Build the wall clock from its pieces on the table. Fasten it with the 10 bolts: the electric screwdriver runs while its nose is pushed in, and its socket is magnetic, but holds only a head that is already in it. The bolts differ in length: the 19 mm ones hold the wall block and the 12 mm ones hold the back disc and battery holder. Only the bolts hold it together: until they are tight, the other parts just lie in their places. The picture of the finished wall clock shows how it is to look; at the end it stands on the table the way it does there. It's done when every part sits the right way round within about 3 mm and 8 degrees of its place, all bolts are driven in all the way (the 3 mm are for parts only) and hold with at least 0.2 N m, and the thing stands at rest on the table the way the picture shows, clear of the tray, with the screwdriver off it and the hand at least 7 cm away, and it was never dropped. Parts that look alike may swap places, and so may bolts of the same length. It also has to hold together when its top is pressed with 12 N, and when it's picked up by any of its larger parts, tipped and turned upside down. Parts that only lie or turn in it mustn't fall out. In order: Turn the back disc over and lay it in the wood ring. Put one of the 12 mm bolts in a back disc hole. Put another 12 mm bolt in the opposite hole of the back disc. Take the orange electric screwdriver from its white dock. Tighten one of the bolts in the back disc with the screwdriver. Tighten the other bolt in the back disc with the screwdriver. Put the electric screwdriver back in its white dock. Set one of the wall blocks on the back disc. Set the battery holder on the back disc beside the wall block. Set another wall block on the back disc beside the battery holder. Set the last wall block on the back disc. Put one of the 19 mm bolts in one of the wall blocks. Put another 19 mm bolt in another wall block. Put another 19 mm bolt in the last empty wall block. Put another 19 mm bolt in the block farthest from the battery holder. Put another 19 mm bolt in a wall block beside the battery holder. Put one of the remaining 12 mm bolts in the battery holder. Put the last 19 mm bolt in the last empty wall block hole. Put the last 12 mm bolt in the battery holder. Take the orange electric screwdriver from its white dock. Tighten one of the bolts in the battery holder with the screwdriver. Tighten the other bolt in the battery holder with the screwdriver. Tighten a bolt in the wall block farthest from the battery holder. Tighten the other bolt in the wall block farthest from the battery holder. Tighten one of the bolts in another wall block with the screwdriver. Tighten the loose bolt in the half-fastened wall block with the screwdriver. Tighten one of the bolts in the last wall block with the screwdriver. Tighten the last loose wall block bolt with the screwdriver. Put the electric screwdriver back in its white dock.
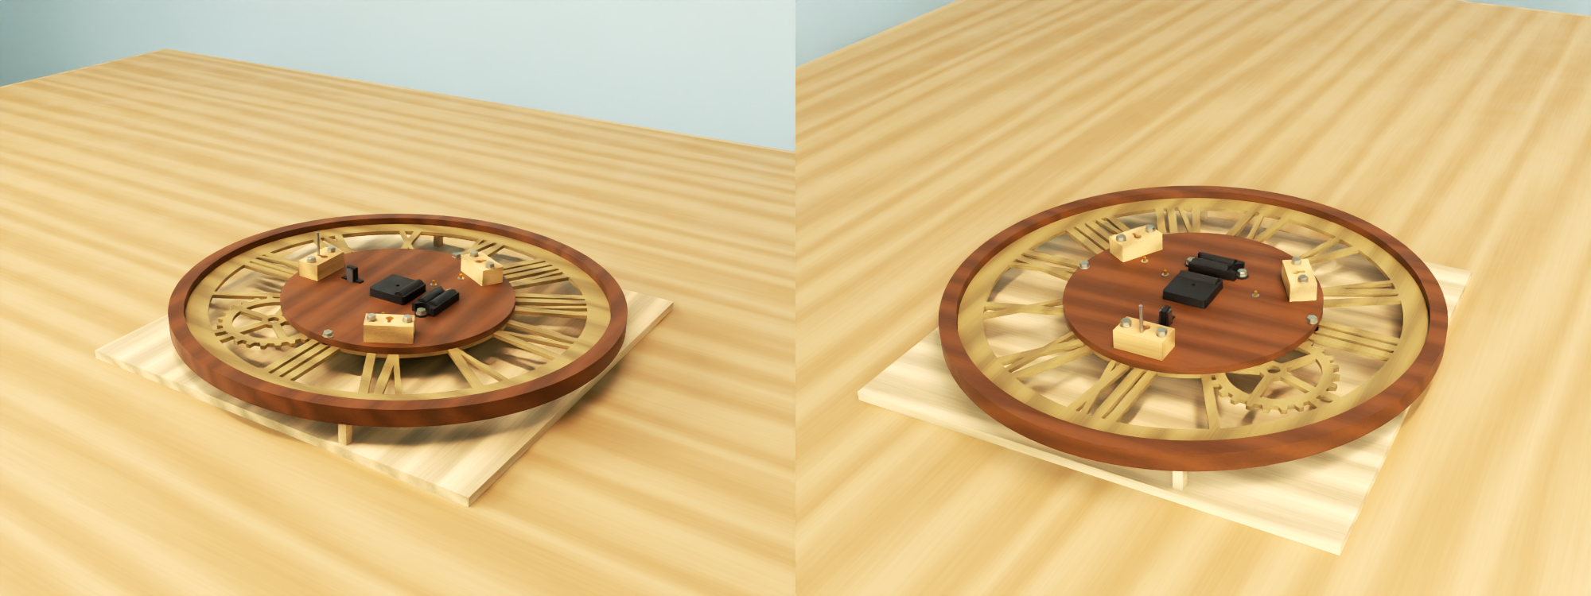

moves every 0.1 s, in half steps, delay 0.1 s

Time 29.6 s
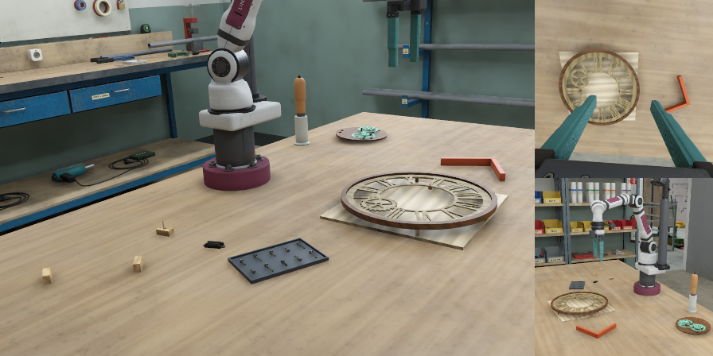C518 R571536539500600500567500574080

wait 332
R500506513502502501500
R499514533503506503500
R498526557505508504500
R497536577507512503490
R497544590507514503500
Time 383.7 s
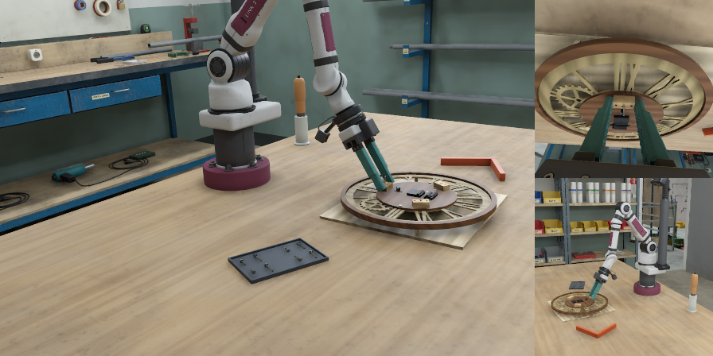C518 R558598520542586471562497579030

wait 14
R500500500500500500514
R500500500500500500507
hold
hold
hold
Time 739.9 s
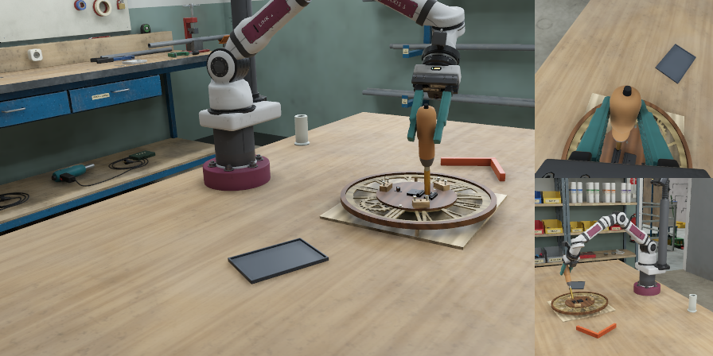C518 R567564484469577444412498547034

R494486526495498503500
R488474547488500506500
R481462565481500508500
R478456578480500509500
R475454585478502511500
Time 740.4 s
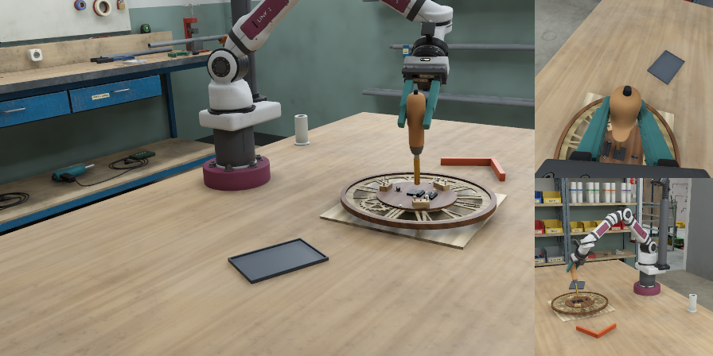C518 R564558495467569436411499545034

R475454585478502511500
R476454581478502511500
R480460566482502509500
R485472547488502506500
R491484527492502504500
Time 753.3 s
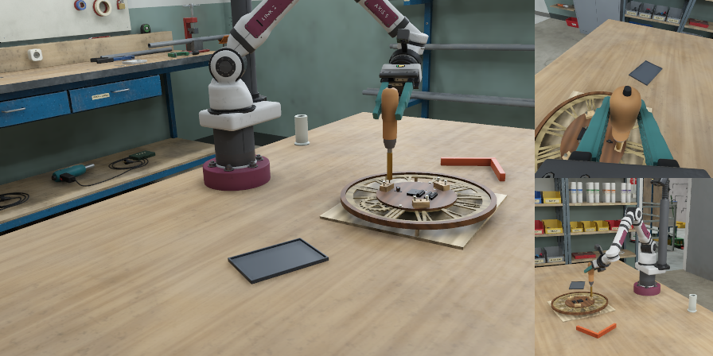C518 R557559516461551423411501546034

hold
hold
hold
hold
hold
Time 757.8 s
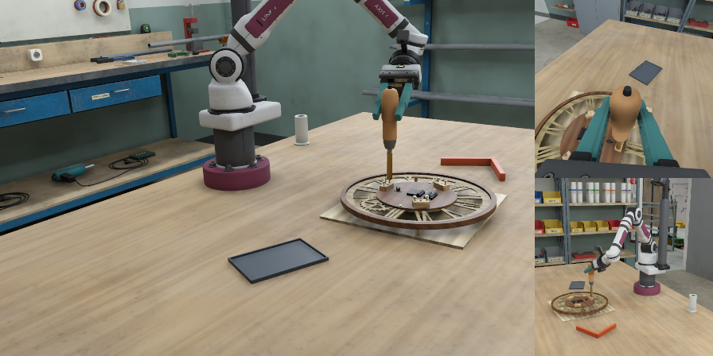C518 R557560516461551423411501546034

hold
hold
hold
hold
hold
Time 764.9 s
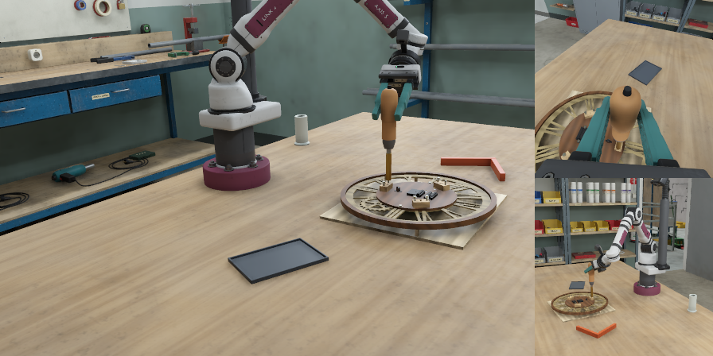C518 R557560516461551423411501546034

hold
hold
hold
hold
R500506500
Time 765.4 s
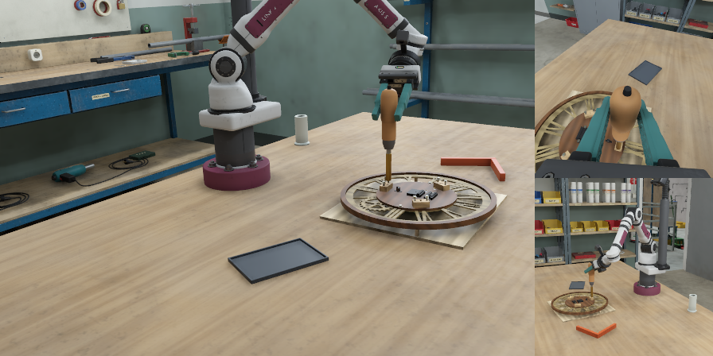C518 R557560516461551423411501546034

hold
hold
hold
hold
R499506502
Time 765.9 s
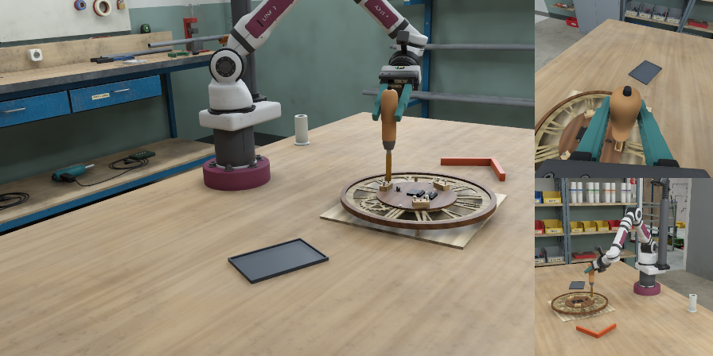C518 R557560516461551423411501546034

hold
hold
hold
hold
hold
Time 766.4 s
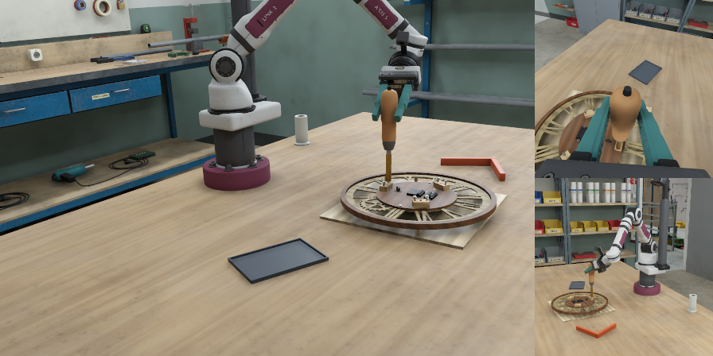C518 R557560516461550423411501546034

R499506502
hold
hold
hold
R498506499
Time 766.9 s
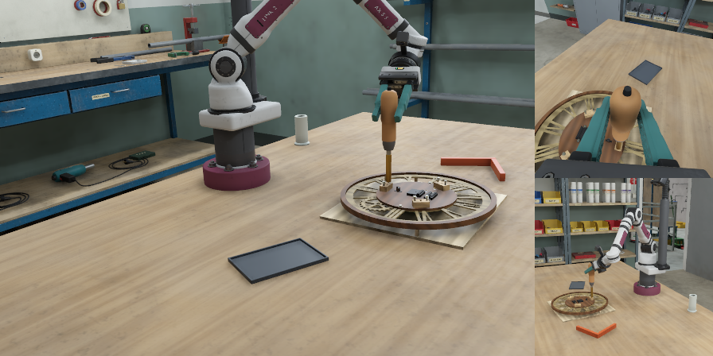C518 R557560517461550423411501546034

hold
hold
hold
R499506502
hold
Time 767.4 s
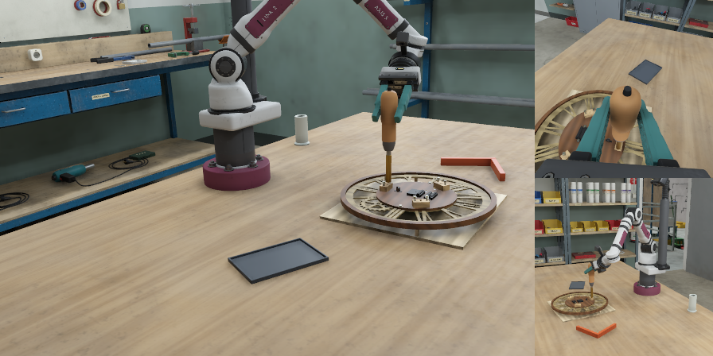C518 R557561516461551423411501546034

hold
hold
hold
hold
hold
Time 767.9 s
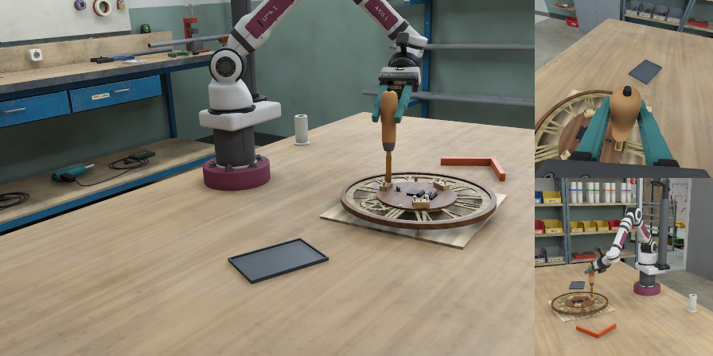C518 R557561516461551423411501546034

R499506502
hold
hold
hold
hold
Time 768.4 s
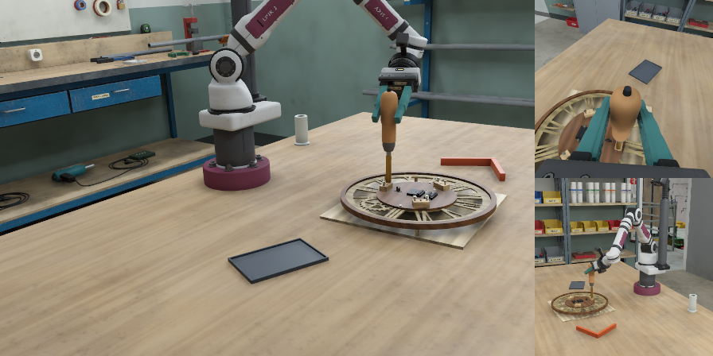C518 R557561516461551423411501546034

R500506500
hold
R499506502
hold
hold
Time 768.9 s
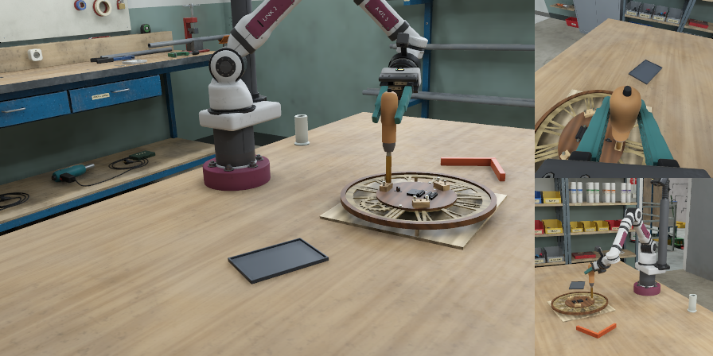C518 R557561516461550423411501546034

hold
hold
hold
hold
hold
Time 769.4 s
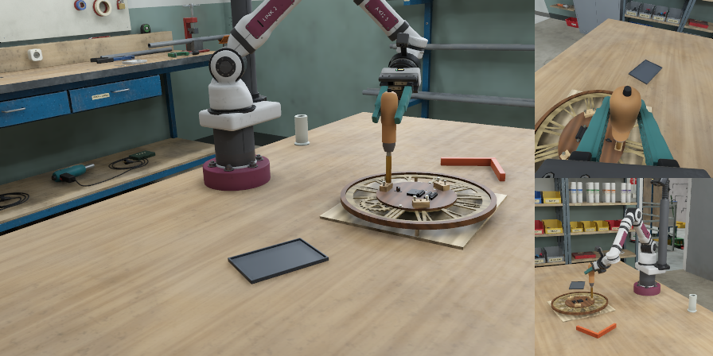C518 R557561516461550423411501546034

hold
R497502503500500500500
R498494506498500499500
R496492512493500499500
R494496521487502497500
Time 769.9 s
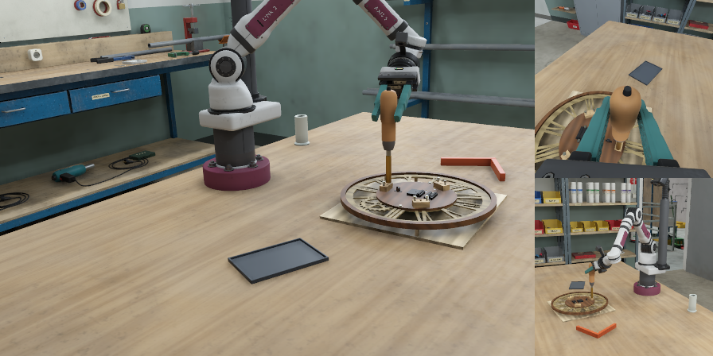C518 R557560517461549422411502546034

R494498526481502498500
R495498529478502498500
R495500529480500496500
R495502529480500496500
R495502529480500496500
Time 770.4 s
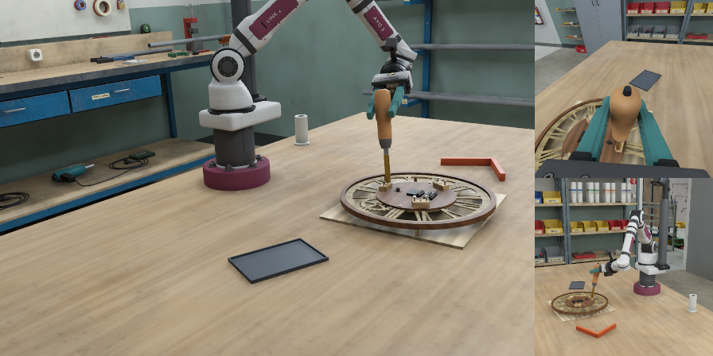C518 R555560524463534414411514544034

R494504526483502496500
R496502520487502497500
R497498513491500498500
R499490507496500499500
R500480503
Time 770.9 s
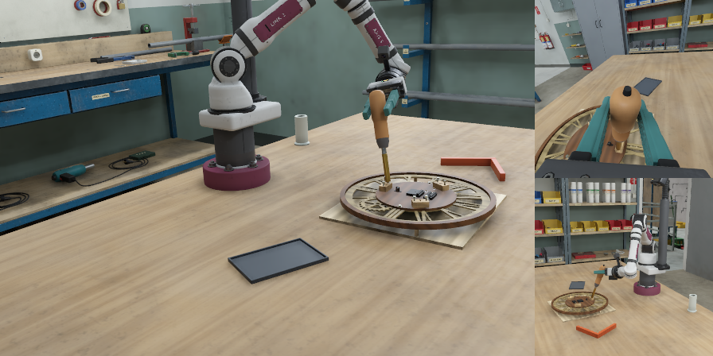C518 R554560529464523410412522541034

R500480500
hold
hold
hold
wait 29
R500492500
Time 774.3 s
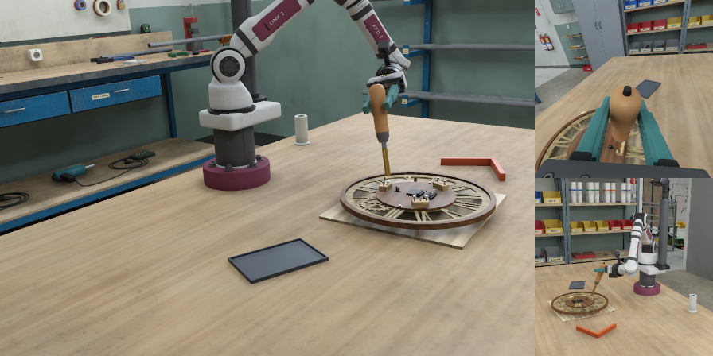C518 R554557530463523410412522542034

R499480494503500500500
R498474483510500500500
R498474468517500504500
R498476455526500506500
R497476449531500507500
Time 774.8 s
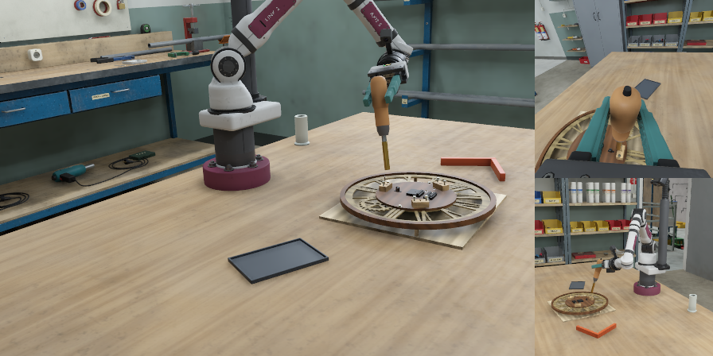C518 R554552525462531413412517544034

R499476453529498505500
R500476459526498506500
R499480466520498504500
R497486475514500501500
R498492486509500502500
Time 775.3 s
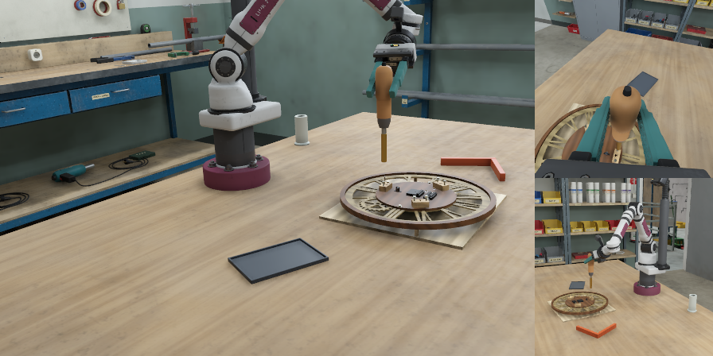C518 R554547514461549422411502546034

hold
hold
hold
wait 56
R500502500
R500510497
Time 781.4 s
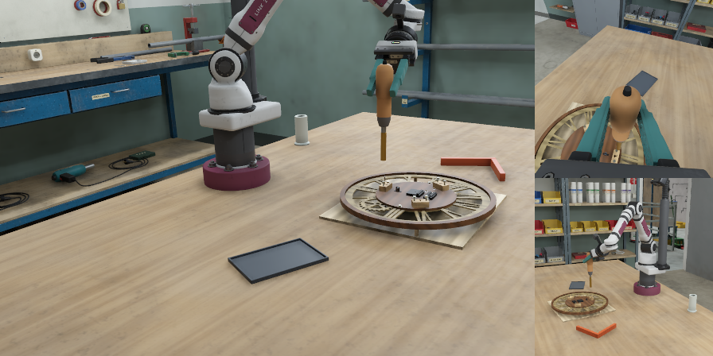C518 R553547512460551424411500546034

R500518497
R501520498
R501520498
R500520497
R500520497
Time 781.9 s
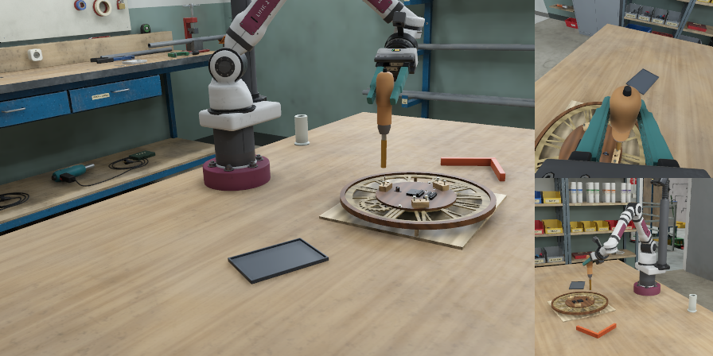C518 R553551512460551424411500546034

R501520498
R500520500
R500518500
R500514500
hold
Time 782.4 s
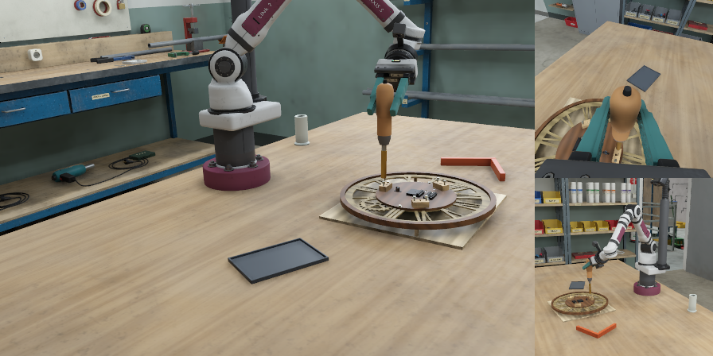C518 R554556511460551424411500546034

hold
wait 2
R500500500
R500502500
R500504500
R500504500
